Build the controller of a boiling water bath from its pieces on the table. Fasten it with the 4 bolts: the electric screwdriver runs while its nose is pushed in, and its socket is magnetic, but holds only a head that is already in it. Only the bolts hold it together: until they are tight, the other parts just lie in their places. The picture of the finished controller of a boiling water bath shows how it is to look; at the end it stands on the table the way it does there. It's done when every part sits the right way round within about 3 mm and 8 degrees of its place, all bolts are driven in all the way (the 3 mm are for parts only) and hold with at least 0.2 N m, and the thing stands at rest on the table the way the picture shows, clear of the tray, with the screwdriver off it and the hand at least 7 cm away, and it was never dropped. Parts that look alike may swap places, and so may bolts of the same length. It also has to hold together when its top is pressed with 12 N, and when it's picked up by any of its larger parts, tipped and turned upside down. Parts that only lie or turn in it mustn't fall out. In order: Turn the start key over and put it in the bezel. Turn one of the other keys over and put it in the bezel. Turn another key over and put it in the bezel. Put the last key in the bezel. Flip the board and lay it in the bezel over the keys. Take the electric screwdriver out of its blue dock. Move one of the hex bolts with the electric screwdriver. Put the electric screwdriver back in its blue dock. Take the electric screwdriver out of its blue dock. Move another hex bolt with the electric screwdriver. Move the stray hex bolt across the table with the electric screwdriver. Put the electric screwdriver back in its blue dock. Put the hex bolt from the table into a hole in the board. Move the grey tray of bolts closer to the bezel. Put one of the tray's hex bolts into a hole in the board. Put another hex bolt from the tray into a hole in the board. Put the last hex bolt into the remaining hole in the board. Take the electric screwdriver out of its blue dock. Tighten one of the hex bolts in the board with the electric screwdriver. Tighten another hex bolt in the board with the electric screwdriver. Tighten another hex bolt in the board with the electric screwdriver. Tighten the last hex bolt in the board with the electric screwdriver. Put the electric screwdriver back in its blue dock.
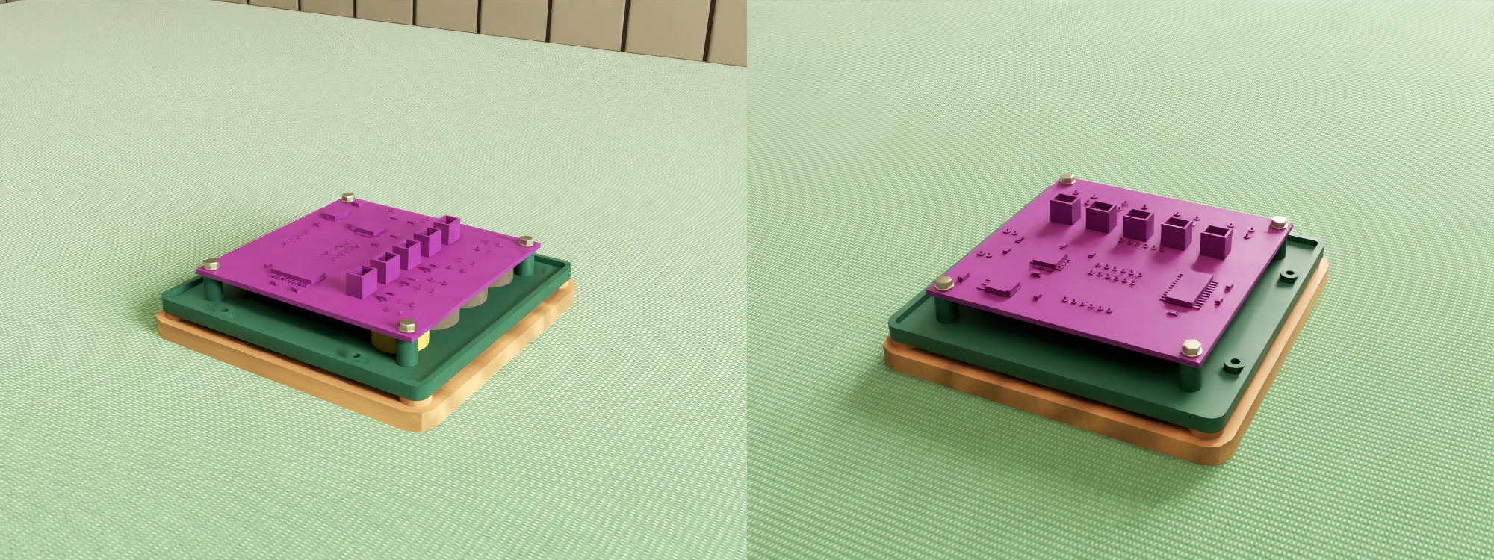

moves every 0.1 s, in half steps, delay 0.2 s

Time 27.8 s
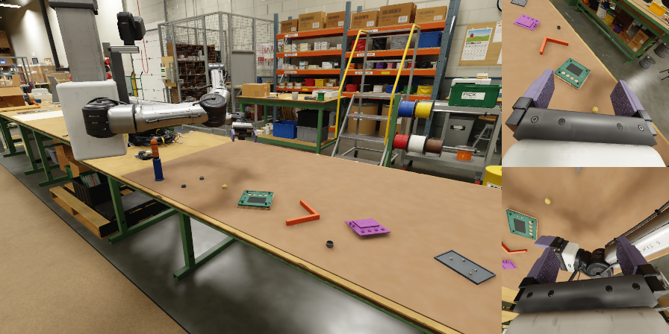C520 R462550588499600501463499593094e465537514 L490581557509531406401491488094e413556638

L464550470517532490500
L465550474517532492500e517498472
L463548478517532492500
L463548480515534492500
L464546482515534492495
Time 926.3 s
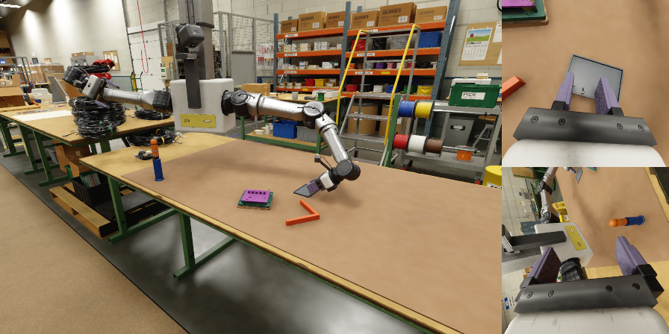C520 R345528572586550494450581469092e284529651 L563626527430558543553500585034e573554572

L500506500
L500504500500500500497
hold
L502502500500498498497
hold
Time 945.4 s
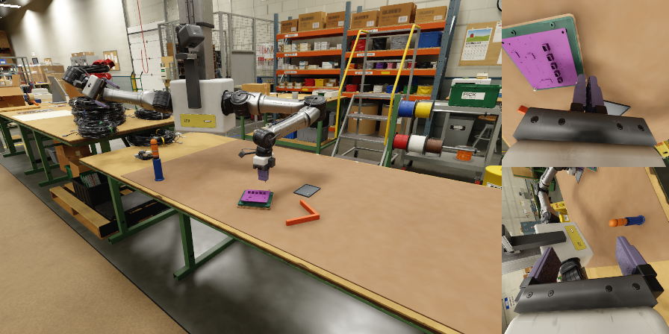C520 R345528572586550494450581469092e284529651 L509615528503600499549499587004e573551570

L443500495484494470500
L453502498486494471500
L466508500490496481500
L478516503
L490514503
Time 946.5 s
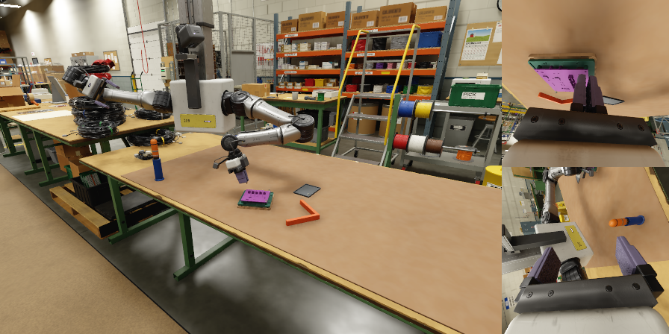C520 R345528572586550494450581469092e284529651 L492617527531594484544500590004e557564550

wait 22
L500504500
L500516500
L500526500
L502528500
L502524500
hold
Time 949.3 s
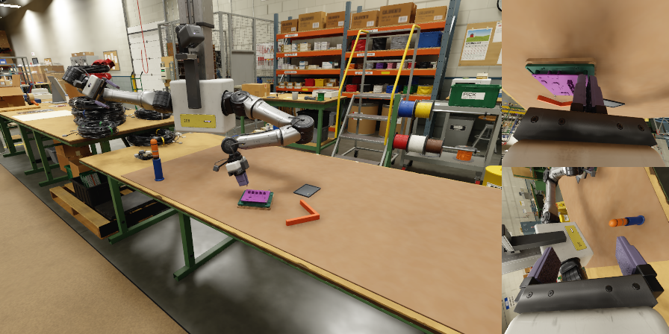C520 R345528572586550494450581469092e284529651 L492622527531594484544500590004e556566551

hold
hold
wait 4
L500502500
hold
L500504500
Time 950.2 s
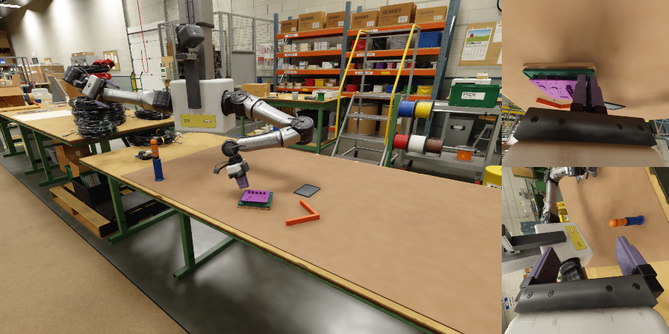C520 R345528572586550494450581469092e284529651 L492624527531594484544500590004e556567551

L500504500
hold
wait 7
L500502500
hold
L500504500
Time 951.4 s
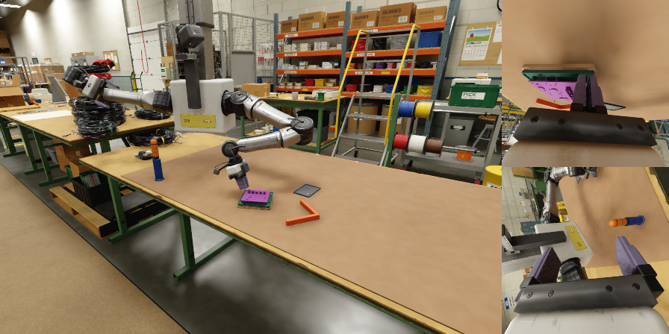C520 R345528572586550494450581469092e284529651 L492624527531594484544500590004e556567551

hold
L500506500
hold
hold
hold
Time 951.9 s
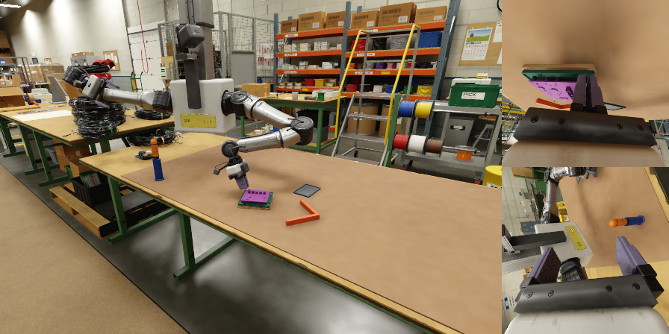C520 R345528572586550494450581469092e284529651 L492624527532593484544500590004e556567551

hold
hold
hold
hold
hold
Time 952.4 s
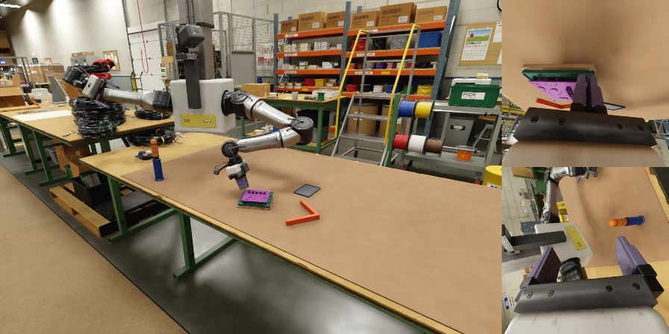C520 R345528572586550494450581469092e284529651 L492624527532593484544500590004e556567551

L500504502
L500500502
L500498502
L500498500
hold
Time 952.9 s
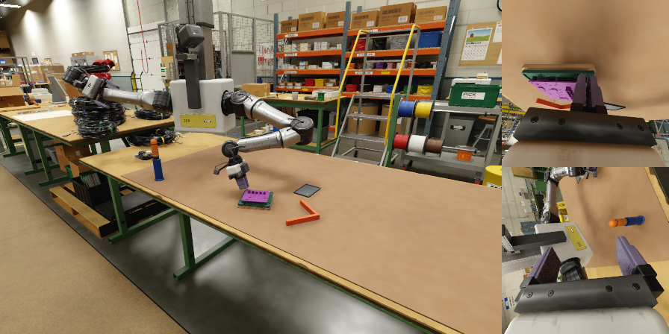C520 R345528572586550494450581469092e284529651 L492624528531594484544500590004e556567551

hold
hold
hold
hold
hold
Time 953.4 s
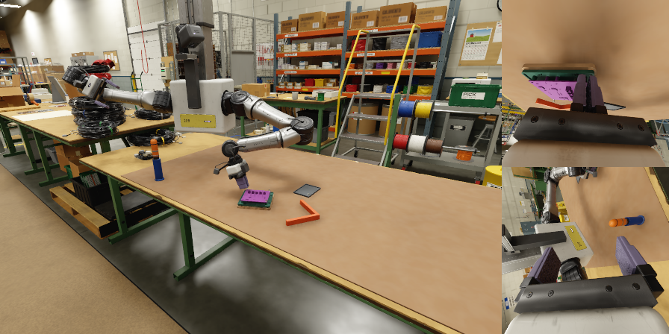C520 R345528572586550494450581469092e284529651 L492624527531594484544500590004e556567551

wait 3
L500502500
hold
L500502502
L500502502
L500504500
hold
hold
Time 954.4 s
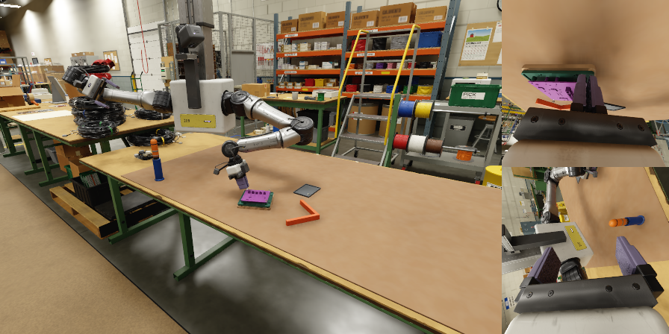C520 R345528572586550494450581469092e284529651 L492625527531594484544501590004e556567551

hold
hold
hold
hold
hold
hold
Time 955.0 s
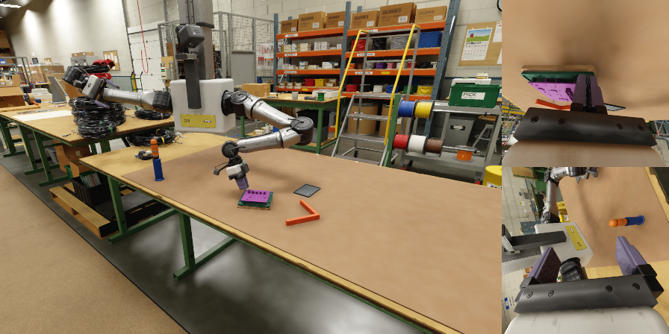C520 R345528572586550494450581469092e284529651 L492625527531594484544500590004e556568551

hold
hold
L500502502
L500504500
L500506500
L500506500
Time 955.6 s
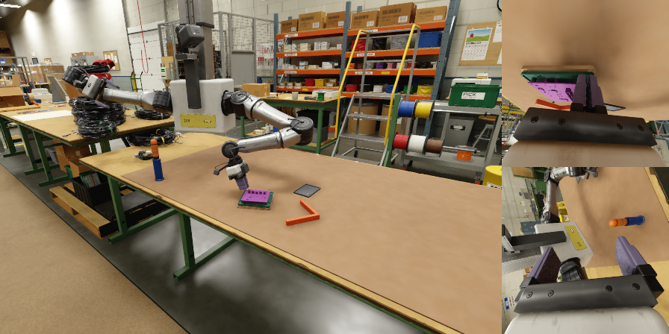C520 R345528572586550494450581469092e284529651 L492625527531594484544500590004e556568551

hold
hold
hold
hold
hold
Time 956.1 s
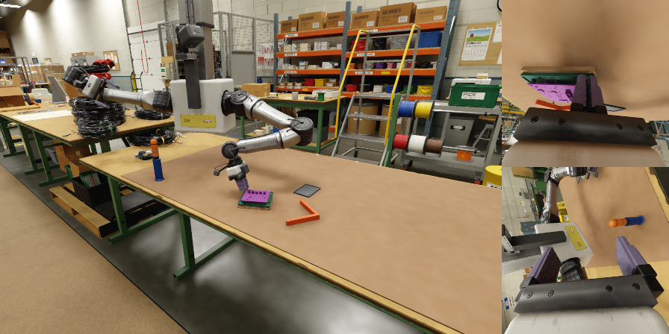C520 R345528572586550494450581469092e284529651 L492626527531594484544501590004e556568551

hold
L500502502500500500514
L500502502500500500508
hold
hold
hold
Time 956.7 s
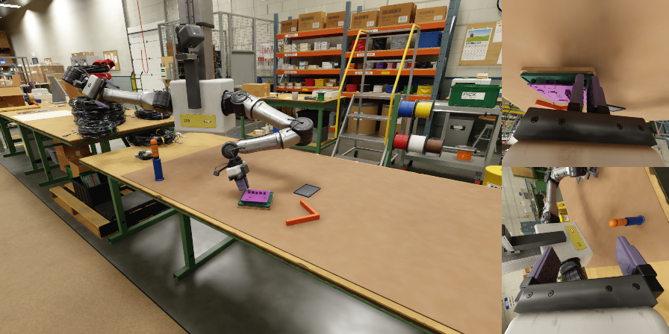C520 R345528572586550494450581469092e284529651 L492626528532594484544500590018e556568551

hold
hold
hold
hold
hold
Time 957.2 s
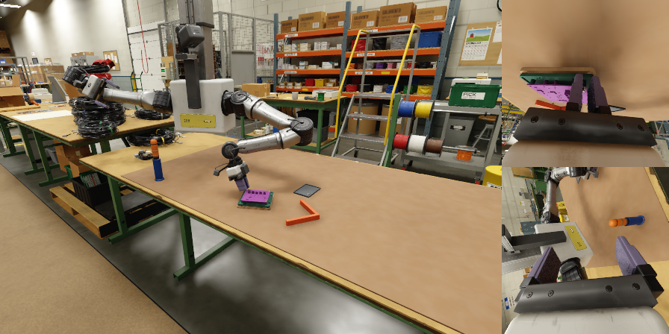C520 R345528572586550494450581469092e284529651 L492626528531594484544500590012e556568551

hold
hold
hold
hold
hold
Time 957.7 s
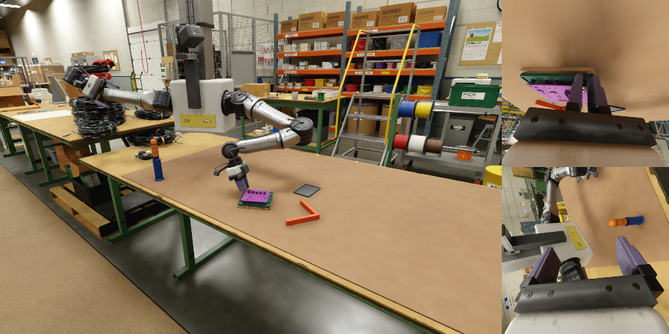C520 R345528572586550494450581469092e284529651 L492626528531594484544501590012e556568551

hold
hold
hold
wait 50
L500486500
L502464500
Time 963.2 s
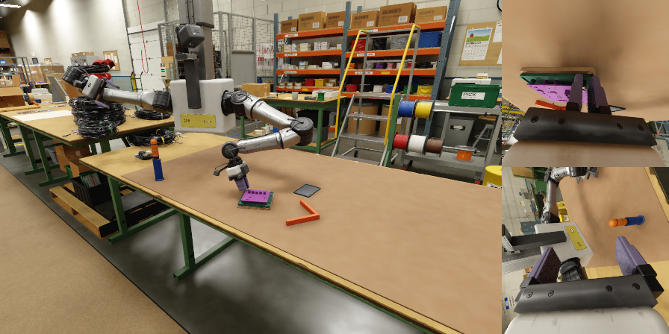C520 R345528572586550494450581469092e284529651 L492626528531594484544501590012e556568551

L506454499502504502500
L512454499504512503500
L516466498505522505500
L516484500507530507500
L516494500509534509500
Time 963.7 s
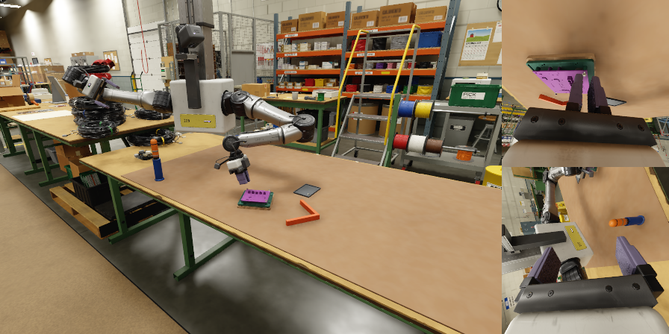C520 R345528572586550494450581469092e284529651 L493616527529594484550500587012e560562554

L518498500509534509500
L520500498509536509500
L520500498509536509500
L520500500509534511500
L520500500509534511500
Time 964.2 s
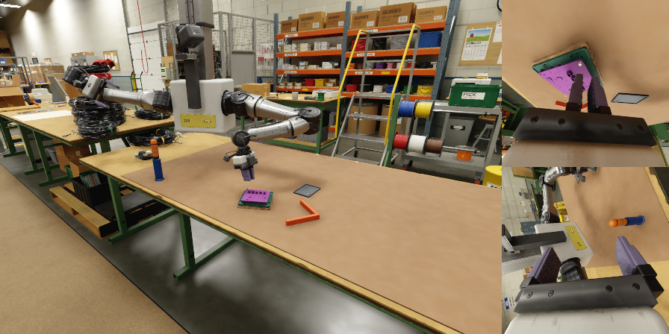C520 R345528572586550494450581469092e284529651 L499615527515598485577498563012e568556562

L522500501511536507500
L522502501511536505500
L524502501513536504500
L524500501512536502500
L524500499512534502500
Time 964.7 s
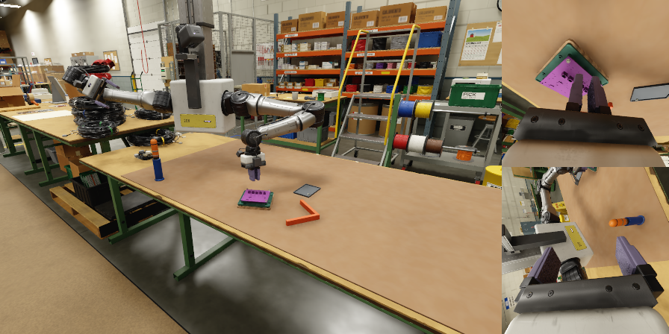C520 R345528572586550494450581469092e284529651 L504615527505599491593499537012e573551570

L522500499512534502500
L522500501512536502500
L522500501514536502500
L524500501514536500500
L524500501512536499500
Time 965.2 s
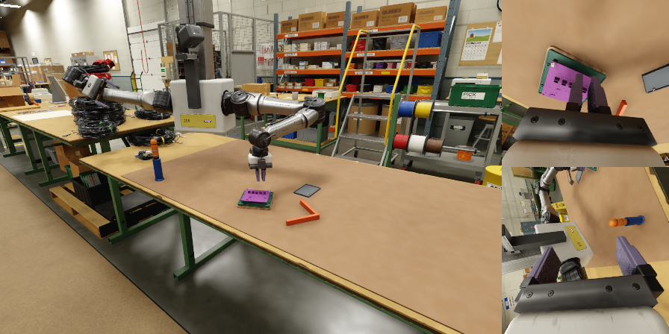C520 R345528572586550494450581469092e284529651 L511615528501600502600499504012e574548573

L524500501512534499500
L526500501512534497500
L526500501511536495500
L526500499513536494500
L526498499513536494500
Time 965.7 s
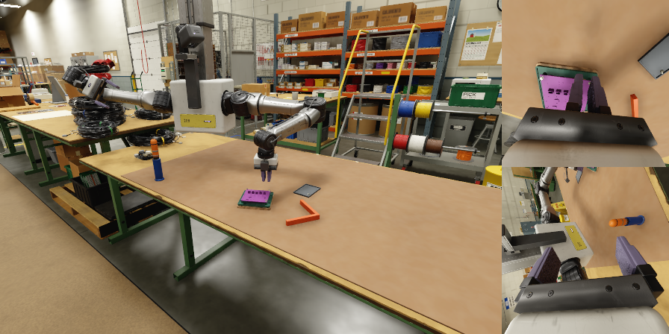C520 R345528572586550494450581469092e284529651 L518615528505599513596499471012e575548574

L526498499511534495500
L526500501511534493500
L526500501511536493500
L526500499511536493500
L526500499509534491500
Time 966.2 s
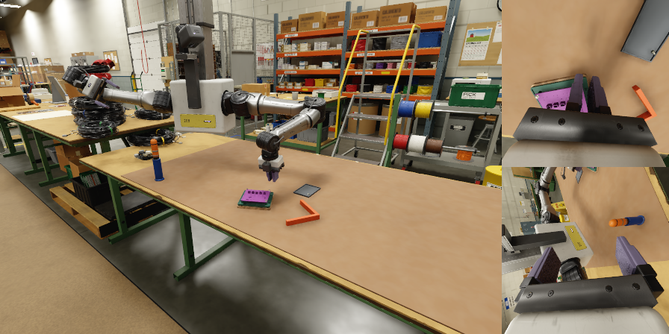C520 R345528572586550494450581469092e284529651 L525615528517596521580499440012e574549573

L526500499507534489500
L526500499507536489500
L528498497507536489500
L528498497506536487500
L528498499506534487500
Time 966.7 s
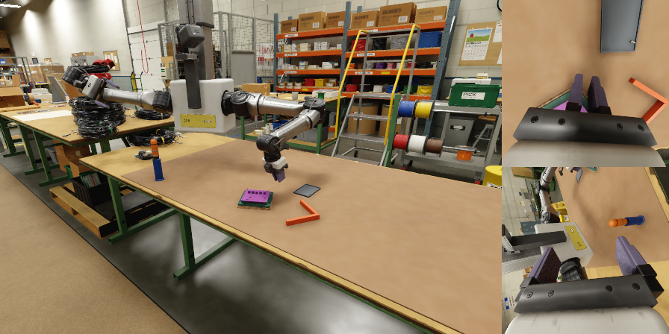C520 R345528572586550494450581469092e284529651 L533615527534592519553498415012e574549572

L526500499507534489500
L526500497507536489500
L528498495504536487500
L528498495500536486500
L526500495498534486500
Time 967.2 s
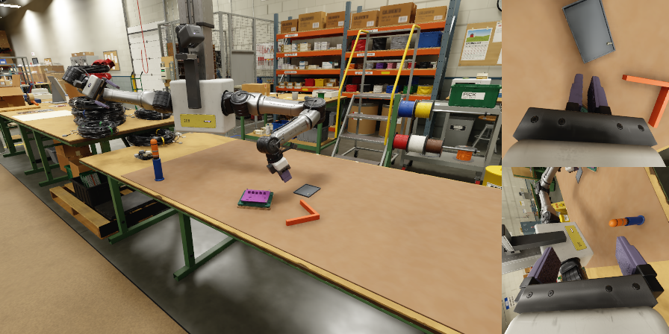C520 R345528572586550494450581469092e284529651 L540614526548587512525499403012e575549574

L526500495501534488500
L526498495501536488500
L528496495498536486500
L526498495498536486504
L524498495499536488500
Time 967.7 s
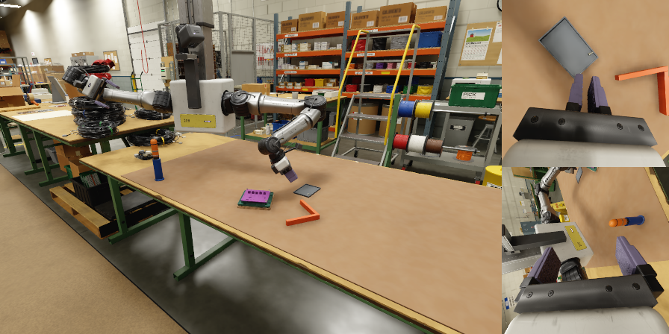C520 R345528572586550494450581469092e284529651 L547614525560580493491498400012e577546578

L524498495499534488507
L524496495497534488500e510486529
L523496493495536489507
L523498493493536489500
L523498493491536489506
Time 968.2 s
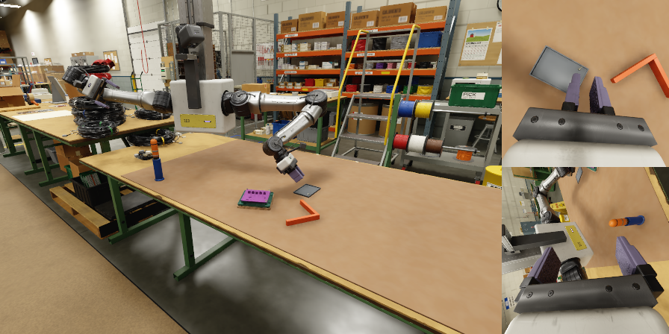C520 R345529572586550493450581469092e284530651 L553613523563572471459499409024e579542586

L521500493491536489500e508480533
L519500494491534491506
L517502494493534491500
L516506496493536489500
L514518496493528491500
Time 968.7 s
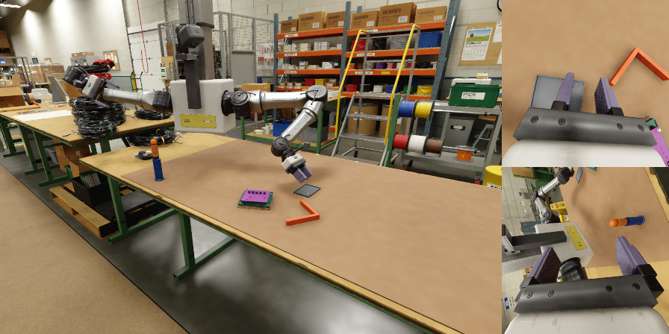C520 R345529572586550494450581469092e284529651 L560613521554562443428499430039e581535594

L514538498496516497500
L510546497498508498500
L504542500500502500505
L500528502500500500500
hold
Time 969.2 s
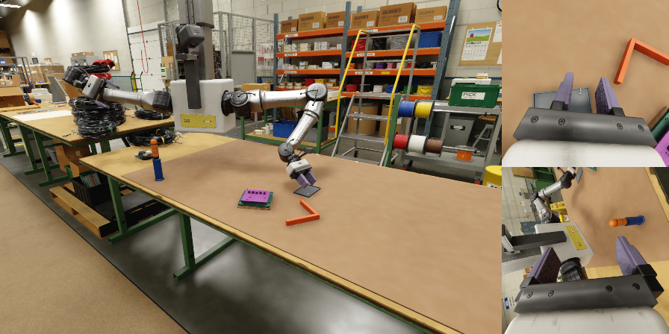C520 R345528572586550494450581469092e284529651 L562622521548557433419500442039e580537592

hold
L500500500500500500496
hold
hold
L500500500500500500507
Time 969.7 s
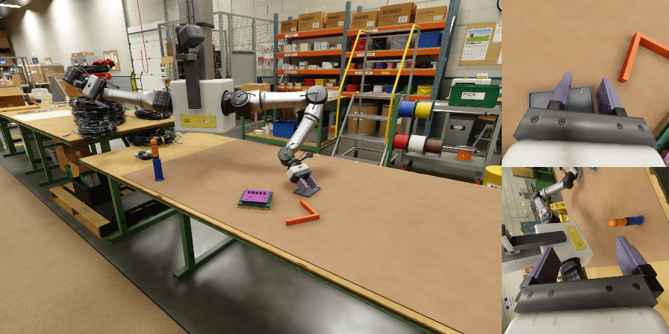C520 R345528572586550494450581469092e284529651 L563624521548557433419500442044e580538591

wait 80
L500500500500500500491
L500504500
L500508500502500500477
L500512500
L502512500500502500478
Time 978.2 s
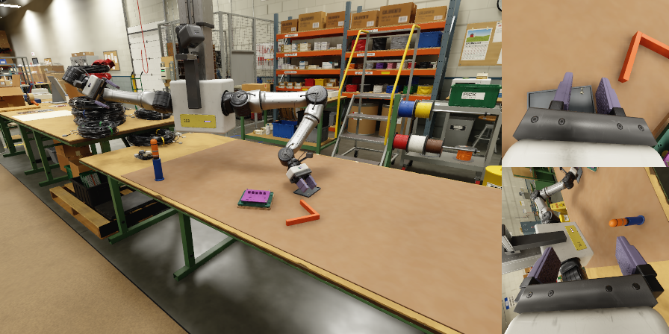C520 R345528572586550494450581469092e284529651 L563625521548557433419500442032e580538591

L502510500
hold
L500502500
hold
hold
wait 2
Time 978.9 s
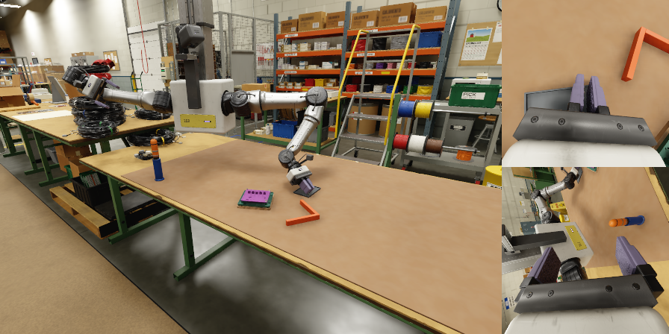C520 R345528572586550494450581469092e284529651 L563627521547557433418500443009e580539590

hold
hold
L500504502
L498508502
L498510502
L500508500
L500506500
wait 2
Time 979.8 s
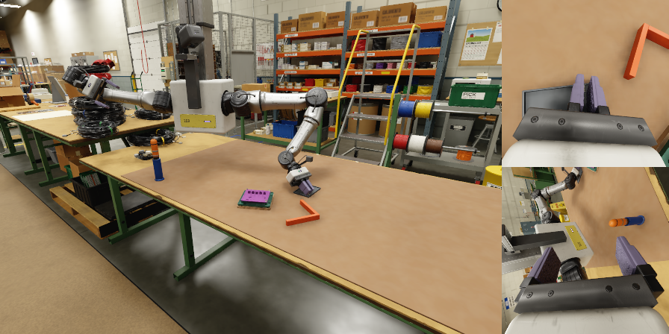C520 R345528572586550494450581469092e284529651 L563628521547557433418500443009e580540589

L500504502500500502491
hold
hold
hold
L498504500
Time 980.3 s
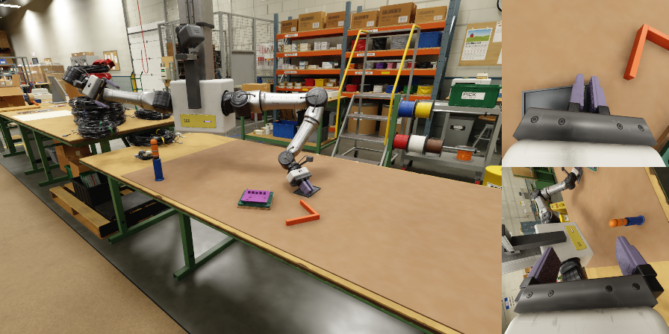C520 R345528572586550494450581469092e284529651 L563628521547557433418500443009e580540589

hold
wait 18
L498502500
L498486500
L498464500
L494442497
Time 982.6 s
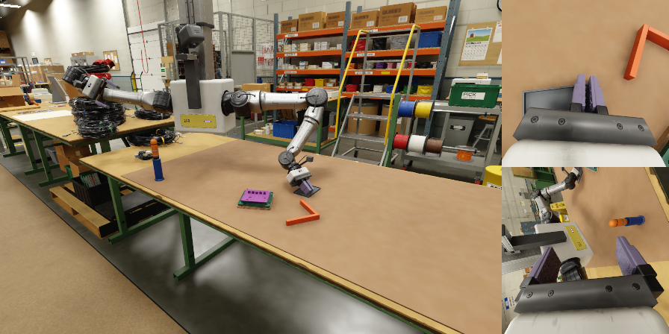C520 R345528572586550494450581469092e284529651 L563628521547558433418500443006e580539589

L487428494502500500500
L475444491508508503500e504478530
L462472489519518508500
L454490486526522511500
L447500482526522513500
